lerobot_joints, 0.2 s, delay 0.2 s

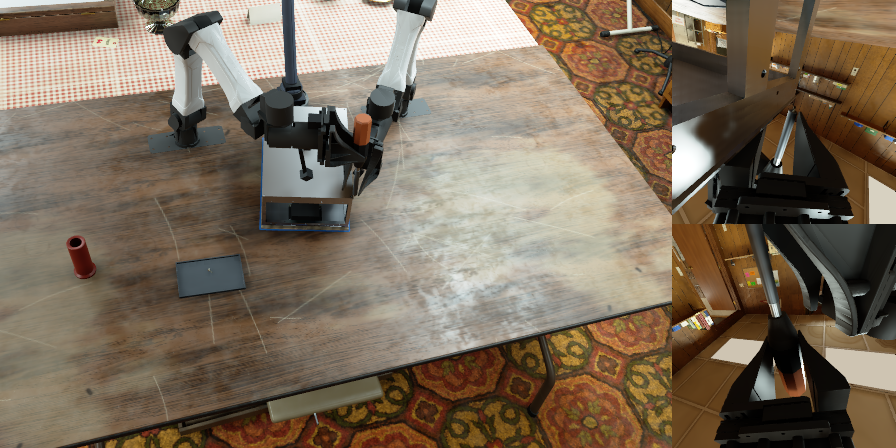R joints 27 7 113 -34 44 -1, 444 30 1022, 30 95 5, -95 30 -7, 36. L joints 35 2 139 -45 87 0, 440 29 905, 79 -60 -11, 60 80 -1, 36. Camera 1401 -410 2071, -58 25 -78, 29 95 9
{"right_j1.pos": 26.9, "right_j2.pos": 7.3, "right_j3.pos": 113.4, "right_j4.pos": -34.4, "right_j5.pos": 44.4, "right_j6.pos": -1.3, "right_grip.pos": 48, "left_j1.pos": 34.5, "left_j2.pos": 2.0, "left_j3.pos": 139.3, "left_j4.pos": -45.1, "left_j5.pos": 87.4, "left_j6.pos": 0.0, "left_grip.pos": 49}

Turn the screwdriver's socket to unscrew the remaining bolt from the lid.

{"right_j1.pos": 26.9, "right_j2.pos": 7.3, "right_j3.pos": 113.4, "right_j4.pos": -34.4, "right_j5.pos": 44.4, "right_j6.pos": -1.3, "right_grip.pos": 34, "left_j1.pos": 29.5, "left_j2.pos": -0.3, "left_j3.pos": 141.4, "left_j4.pos": -44.9, "left_j5.pos": 74.6, "left_j6.pos": -1.3, "left_grip.pos": 49}
